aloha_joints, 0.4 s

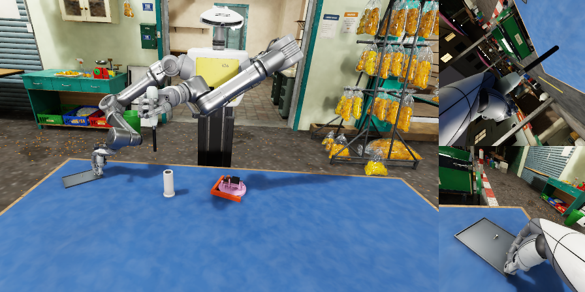R joints 11 57 -36 112 29 -115 173, 459 -527 10, 26 -17 -95, -63 -78 -4, 0, tips 19 44 122, 20 56 123, 7 49 67, -11 46 60. L joints 104 28 -109 94 -15 -42 40, 726 -181 400, 99 -9 -6, 10 99 13, 0, tips 19 -52 133, 17 -65 134, 7 -41 79, -10 -38 75. Torso joints 725. Base. Camera 1391 39 628, -90 -1 -43, -3 100 5
[1.816, 0.495, -1.899, 1.642, -0.255, -0.727, 0.703, 0.00, 0.019, -0.052, 0.133, 0.017, -0.065, 0.134, 0.007, -0.041, 0.079, -0.010, -0.038, 0.075, 0.184, 1.002, -0.626, 1.958, 0.511, -2.011, 3.015, 0.00, 0.019, 0.044, 0.122, 0.020, 0.056, 0.123, 0.007, 0.049, 0.067, -0.011, 0.046, 0.060, 0.725, 0.000, 0.000, 0.000]

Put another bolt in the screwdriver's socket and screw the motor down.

[1.819, 0.496, -1.899, 1.644, -0.249, -0.723, 0.704, 0.00, 0.019, -0.053, 0.132, 0.017, -0.064, 0.133, 0.007, -0.043, 0.075, -0.010, -0.041, 0.068, 0.191, 1.051, -0.570, 1.982, 0.514, -1.888, 2.924, 0.00, 0.019, 0.049, 0.120, 0.021, 0.052, 0.120, 0.007, 0.048, 0.068, -0.011, 0.046, 0.061, 0.725, 0.000, 0.000, 0.000]
